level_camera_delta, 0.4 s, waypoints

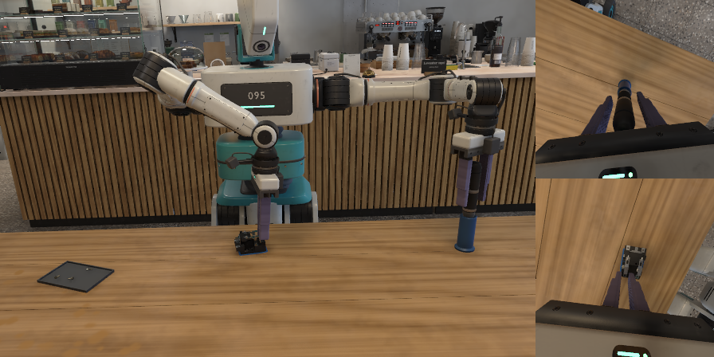R -31 501 1024, -6 100 -3, -19 1 98, 16. L 484 414 1000, 0 100 0, 88 0 48, 56. Base. Camera 552, -1 33 95, 100 4 0

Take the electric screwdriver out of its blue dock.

R501479500500500500495 L500500500 B500500500
